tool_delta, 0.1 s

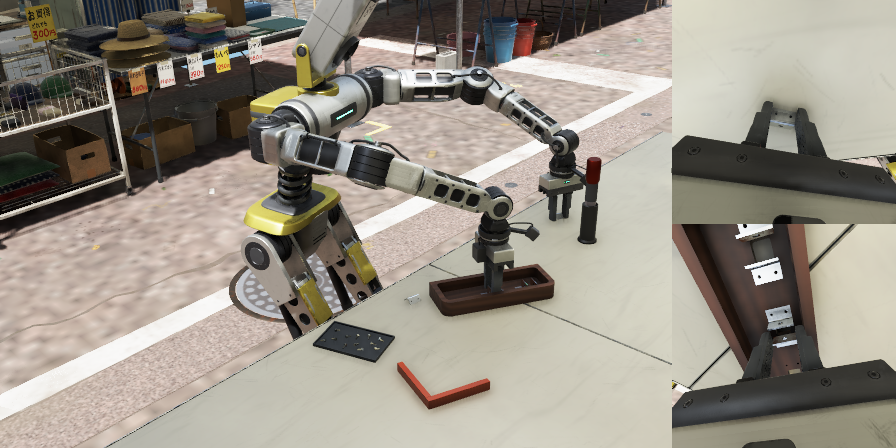R 300 896 1482, 0 100 0, 22 0 -98, 29. L 554 915 1875, 0 100 0, -94 0 -35, 30. Base. Camera 930, -3 43 90, 100 6 0

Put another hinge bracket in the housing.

R500500500500500500504 L500500497500500500494
